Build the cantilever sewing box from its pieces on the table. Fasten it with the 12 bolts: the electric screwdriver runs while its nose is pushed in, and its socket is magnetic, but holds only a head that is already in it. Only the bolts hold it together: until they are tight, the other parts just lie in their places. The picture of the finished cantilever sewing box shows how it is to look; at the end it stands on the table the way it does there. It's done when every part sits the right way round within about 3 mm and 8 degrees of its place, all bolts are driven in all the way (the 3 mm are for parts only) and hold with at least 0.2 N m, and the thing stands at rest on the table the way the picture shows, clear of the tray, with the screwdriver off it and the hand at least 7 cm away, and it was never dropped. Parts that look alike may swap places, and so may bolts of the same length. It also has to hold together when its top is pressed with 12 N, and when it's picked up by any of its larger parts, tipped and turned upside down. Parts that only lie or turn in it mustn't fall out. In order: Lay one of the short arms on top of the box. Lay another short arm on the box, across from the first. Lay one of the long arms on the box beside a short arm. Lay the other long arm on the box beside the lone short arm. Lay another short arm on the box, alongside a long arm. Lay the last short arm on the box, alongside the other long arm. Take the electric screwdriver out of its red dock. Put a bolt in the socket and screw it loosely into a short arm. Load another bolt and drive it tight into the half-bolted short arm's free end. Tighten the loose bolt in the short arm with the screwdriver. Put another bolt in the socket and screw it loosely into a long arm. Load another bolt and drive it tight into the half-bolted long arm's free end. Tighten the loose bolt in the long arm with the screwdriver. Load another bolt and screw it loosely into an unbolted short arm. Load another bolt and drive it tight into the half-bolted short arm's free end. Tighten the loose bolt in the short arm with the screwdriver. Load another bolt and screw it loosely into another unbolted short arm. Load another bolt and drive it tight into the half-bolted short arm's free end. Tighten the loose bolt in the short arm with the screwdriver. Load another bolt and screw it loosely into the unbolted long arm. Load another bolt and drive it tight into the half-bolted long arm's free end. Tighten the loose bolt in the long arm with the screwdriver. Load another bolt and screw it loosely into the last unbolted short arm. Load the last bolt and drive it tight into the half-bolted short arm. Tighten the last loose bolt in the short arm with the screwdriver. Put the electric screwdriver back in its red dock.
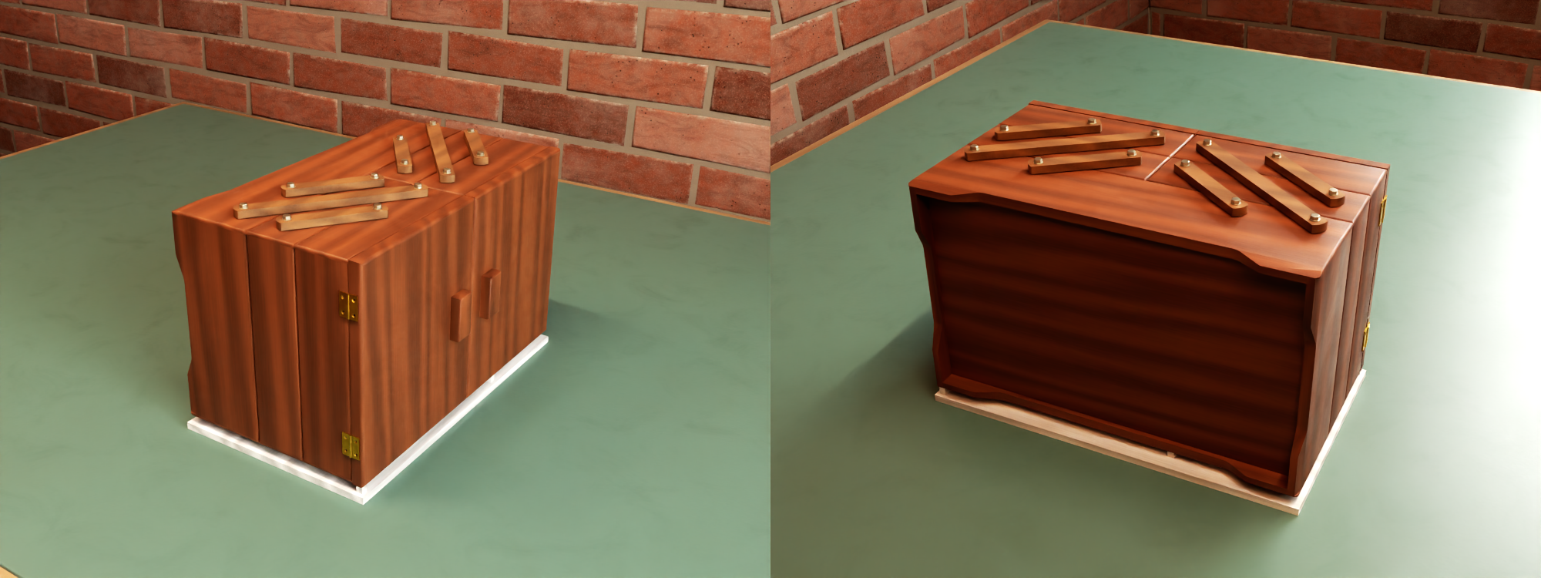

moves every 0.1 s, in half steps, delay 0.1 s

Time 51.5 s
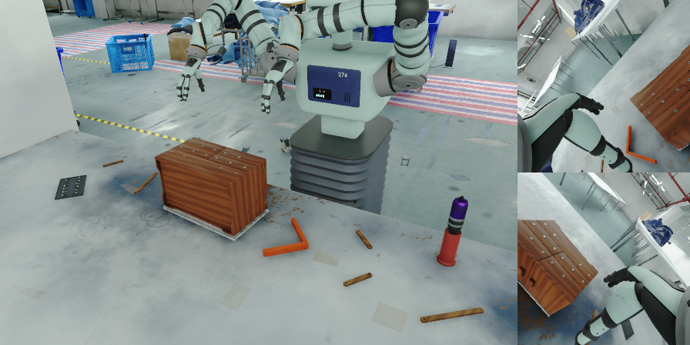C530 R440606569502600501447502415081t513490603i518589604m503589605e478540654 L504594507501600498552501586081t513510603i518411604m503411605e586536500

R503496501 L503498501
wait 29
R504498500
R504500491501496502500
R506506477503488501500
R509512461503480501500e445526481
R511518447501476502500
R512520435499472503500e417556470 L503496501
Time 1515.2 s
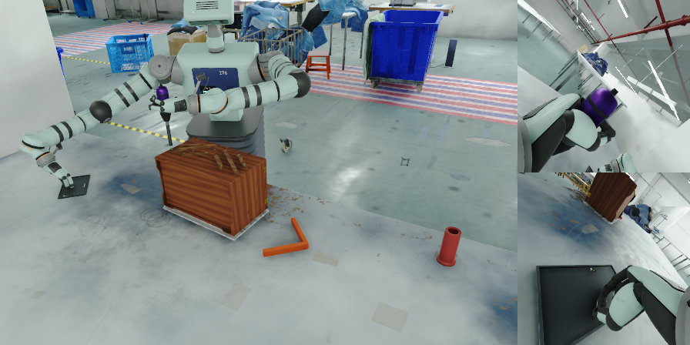C530 R314691563508599512577502436000t515533589i516545591m506537553e333639629 L412598537410494543543497590000t511462597i517473597m505463569e527601573

Rt500494500i499506500m500500502
R504496498t500494501i499507501m500500505 Li504519484
R508494494m500499507
R514494491500498500500m500499506
R516494491m500500505 Li504518486
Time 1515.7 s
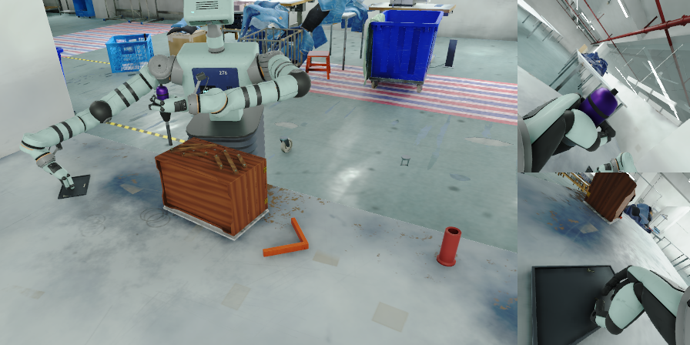C530 R315691561508599513577502436005t515527590i515552592m506536559e334639627 L412598537410494543543497590000t511462597i517474597m505463569e527601573

R516494493
R518494495498498500500
R518496497 Li504519484
R518496501500498500500
R520496503
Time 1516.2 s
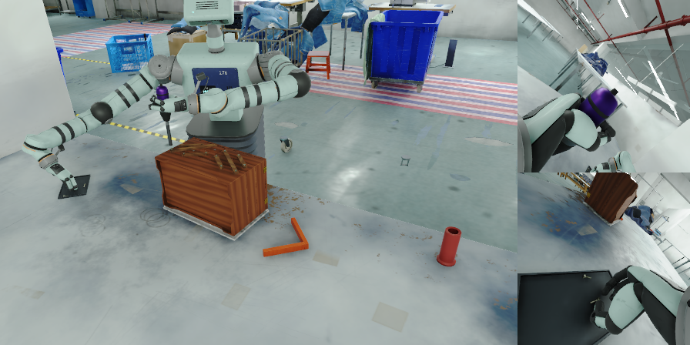C530 R319691559508599512578502438006t515526590i515552592m506537562e335640628 L412598537410494543543497590000t511462597i517473597m505463569e527601573

R522496505500498500500 Li504518486
R520496505500498500500
R516496507500498500500
R515496509500498500500 Li504519484
R513496509
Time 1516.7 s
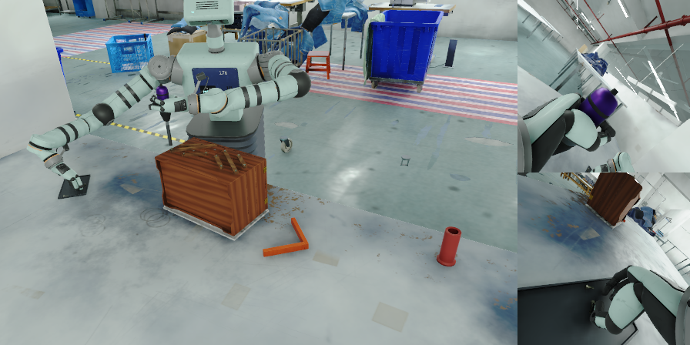C530 R323691560507599513579502439006t515526590i515552592m506537562e334643631 L412598537410494543543497590000t511462597i517473598m505463569e527601573

R511496509
R508494508 Li504518486
R506492508
R502486506t500501500i500499500
R500478504500504498500 Li504519484
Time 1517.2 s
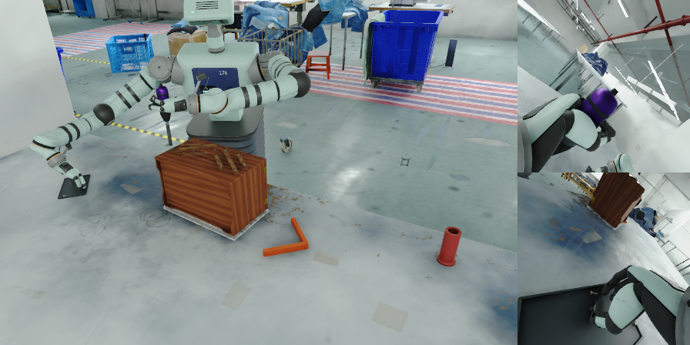C530 R325690562507599513580502439006t515527590i515552592m506537562e333644634 L412598537410494543543497590000t511462596i517473598m505463569e527601573

R498480504500516496500
R496488506502528496500
R495494510502534494500 Li504518486
R495494510502536494500
R494494508502536494500
